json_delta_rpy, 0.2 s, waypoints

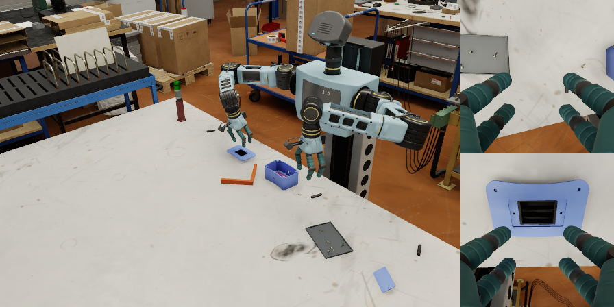R 338 -242 80, -25 1 -97, -2 -100 0, 50, tips 19 -33 131, 19 33 131, -19 31 131, -19 -31 131. L 433 236 190, 0 0 -100, -34 -94 0, 49, tips 19 32 131, 19 -33 131, -19 -32 131, -19 32 131. Base. Camera 1293 983 929, -50 -70 -51, -79 61 -6

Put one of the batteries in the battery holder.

{"right": {"position": {"x": 0.9, "y": -0.1, "z": 2.6}, "rotation": {"roll": -0.1, "pitch": 0.2, "yaw": 0.0}, "thumb": {"thumb_x": 0.0, "thumb_y": -0.1, "thumb_z": -0.2}, "index": {"index_x": 0.0, "index_y": -0.7, "index_z": -0.1}, "middle": {"middle_x": 0.0, "middle_y": 0.7, "middle_z": 0.1}, "ring": {"ring_x": 0.0, "ring_y": -1.4, "ring_z": -0.1}}, "left": {"position": {"x": -0.1, "y": -0.1, "z": 0.0}, "thumb": {"thumb_x": 0.0, "thumb_y": 1.0, "thumb_z": 0.0}, "index": {"index_x": 0.0, "index_y": 0.1, "index_z": 0.0}, "middle": {"middle_x": 0.0, "middle_y": -0.5, "middle_z": 0.0}}}
